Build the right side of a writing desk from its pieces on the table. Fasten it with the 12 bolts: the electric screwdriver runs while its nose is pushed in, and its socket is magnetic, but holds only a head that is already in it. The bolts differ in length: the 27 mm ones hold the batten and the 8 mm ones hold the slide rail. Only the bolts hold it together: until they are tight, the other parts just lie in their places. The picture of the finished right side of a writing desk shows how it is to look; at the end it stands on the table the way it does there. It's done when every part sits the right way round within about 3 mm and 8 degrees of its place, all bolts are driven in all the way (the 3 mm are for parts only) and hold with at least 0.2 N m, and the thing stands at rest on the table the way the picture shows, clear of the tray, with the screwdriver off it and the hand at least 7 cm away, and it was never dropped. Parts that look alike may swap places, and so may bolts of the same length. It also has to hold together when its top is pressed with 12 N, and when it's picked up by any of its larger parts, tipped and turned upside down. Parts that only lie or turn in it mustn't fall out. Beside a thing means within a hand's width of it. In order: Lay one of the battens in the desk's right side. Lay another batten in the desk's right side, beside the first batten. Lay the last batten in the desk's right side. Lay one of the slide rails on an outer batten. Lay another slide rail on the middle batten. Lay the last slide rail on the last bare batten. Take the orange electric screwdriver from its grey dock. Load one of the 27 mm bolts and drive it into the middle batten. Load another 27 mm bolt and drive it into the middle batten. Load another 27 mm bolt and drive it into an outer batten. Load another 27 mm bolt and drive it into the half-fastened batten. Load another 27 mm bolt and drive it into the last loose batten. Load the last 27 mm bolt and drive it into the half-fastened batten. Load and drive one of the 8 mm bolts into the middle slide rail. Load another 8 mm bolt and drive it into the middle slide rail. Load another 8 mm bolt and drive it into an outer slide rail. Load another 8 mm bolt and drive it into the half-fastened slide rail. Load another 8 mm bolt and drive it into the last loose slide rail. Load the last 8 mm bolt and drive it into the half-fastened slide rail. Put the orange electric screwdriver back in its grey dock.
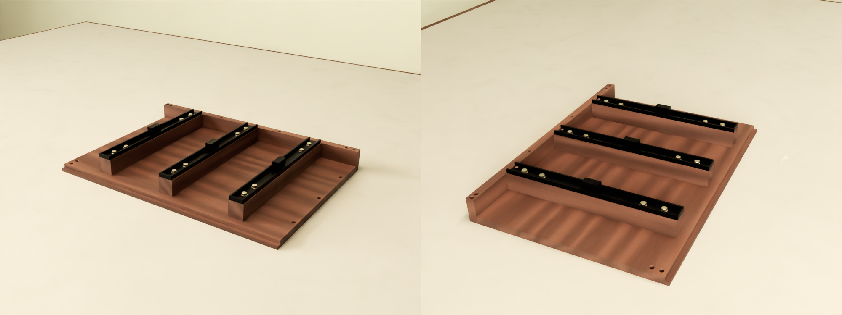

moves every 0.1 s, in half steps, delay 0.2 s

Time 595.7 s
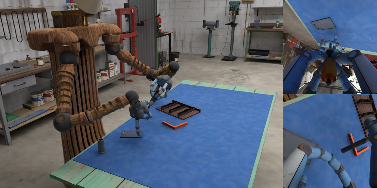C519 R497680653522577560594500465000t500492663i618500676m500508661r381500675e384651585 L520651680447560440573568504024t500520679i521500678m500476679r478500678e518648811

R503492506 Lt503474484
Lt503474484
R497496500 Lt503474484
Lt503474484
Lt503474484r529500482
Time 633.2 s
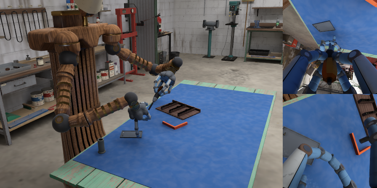C519 R496682651522577560594500465000t500492663i618500676m500508663r382500676e381653586 L525647684447563443574567506024t500521679i521500678m500477679r479500678e524638816

L482510492t502471481
L493502498t502471481
Lt502471481
Lt502471481
Lt502471481
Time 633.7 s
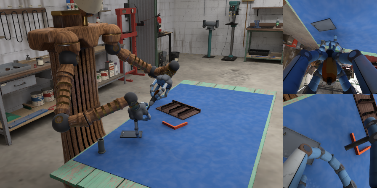C519 R495682651522577560594500465000t500492663i618500676m500508663r382500676e381652586 L520651680448562442574567505024t500521679i521500678m500477679r479500678e522642813

Lt502471481
Lt502471481
Lt502471481
Lt502471481
Lt502471481
Lt502471481
Lt502471481
Lt502471481
Lt502471481
Lt502471481
Lt502471481
Lt502471481
Lt502471481
Lt502471481
Lt502471481
Lt503471481
Lt503471481
Lt503471481
Lt503471481
R499498501 Lt503471481i471500482
R501492504 Lt503471481
R504486510 Lt503471481
R509482516 Lt503471481i471501482
R512480519 Lt503471481
R509484516e524490491 Lt502471481
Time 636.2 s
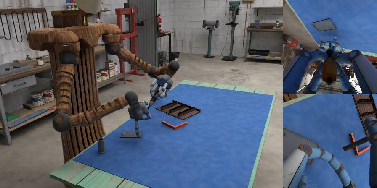C519 R496681652522577560594500465000t500492663i618500676m500508663r382500676e382652586 L520651680448562442574567505024t500521679i521500678m500477679r479500678e522642813

R507488510 Lt502471481
R504492504 Lt502471481
Lt502471481
R497498500 Lt502471481r529500482
Lt502471481
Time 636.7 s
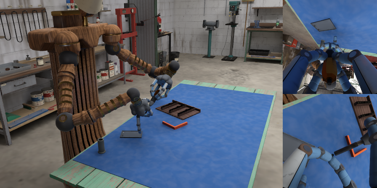C519 R499677655522577560594500465000t500492663i618500676m500508663r382500676e387650584 L520651680448562442574567505024t500521679i521500678m500477679r479500678e522642813

Lt502471481
R499500501 Lt502471481
Lt502471481
R500498503 Lt502471481
R501496504 Lt502471481
R503496506 Lt502471481
R503496506 Lt502471481
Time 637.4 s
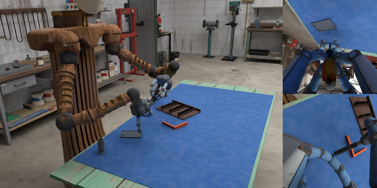C519 R499677655522577560594500465000t500492663i618500676m500508663r382500676e387650585 L520651680448562442574567505024t500521679i521500678m500477679r479500678e522642813

R501494504 L499498501499502499500t502471481
R501496504 L499498501496506496500t502471481
L497496500489514488500t502471481
L496498498478526476500t502471481e503500492
L496498498473534468500t502471481
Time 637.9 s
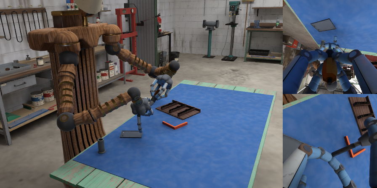C519 R500676657522577560594500465000t500493663i618500676m500507663r382500676e388650584 L520651680448563442575566503024t500521679i521500678m500477679r479500678e522642813

L494498500470538465500t502471481
Rt500503498i502500499m501496496r498500499 L494498500467540465500t502471481
Ri503500498r497500499 L496498498466540463500t502471481e499508490
L499498499480524478500t502471481
Rm501495496 L499498499505494506500t502471481
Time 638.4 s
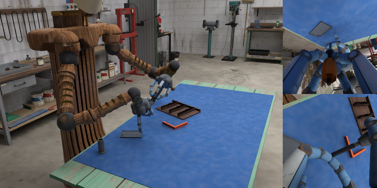C519 R500676657522577560594500465000t500493663i618500676m499507663r382500676e388650585 L520651680447563443585541467024t500521679i521500678m500477679r479500678e522644811

R497498500i500501500r501500500 L499498501523470528500t502471481
Ri498500501r502500501 L497500503531460537500t502471481
Rr502500501 L497498503522472526500t502471481
R497500503i498500501 L499498501499502499500t502471481
R499500501 L497498500480526475500t502471481e502498493
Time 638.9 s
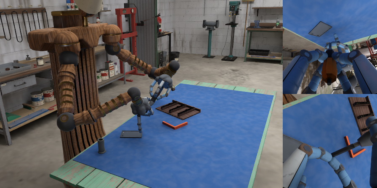C519 R500676657522577560594500465000t500493662i620500675m500507663r380500675e388650584 L520651680448563443585546473024t500521679i521500678m500476679r479500678e522644811

Rr501500500 L496496498470538465500t502471481
R499500501 L497496500466542463500t502471481
L497496500466540463500t502471481e499506493
R500498503m501494496 L499496501469540463500t502471481
L497498503469540463500t502471481
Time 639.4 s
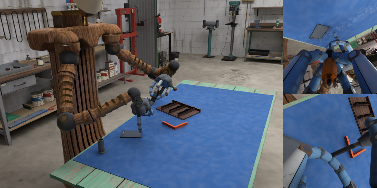C519 R500677657522577560594500465000t500493663i619500675m500507663r382500676e388650585 L520651680448564443583522448024t500521679i521500678m500476679r479500678e521645810

L496498501473532471500t502471481
R499500501 Lt502471481
R499498501 Lt502471481
L497498500500500500500t502471481
Lt502471481
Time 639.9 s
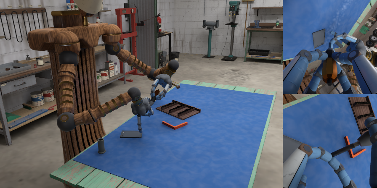C519 R500677657522577560594500465000t500493663i619500675m499507663r382500676e388650585 L519651680449564443565485425024t500520679i521500678m500476679r479500678e521646809

Lt502471481
Lt502471481
Lt502471481
Lt502471481
Rm502494495 Lt502471481
R497498500 Lt502471481
R493500498 Lt502471481
R490504495 Lt502471481
R488510490 Lt502471481
R484516482 Lt502471481r529500482
R482520478 Lt502471481
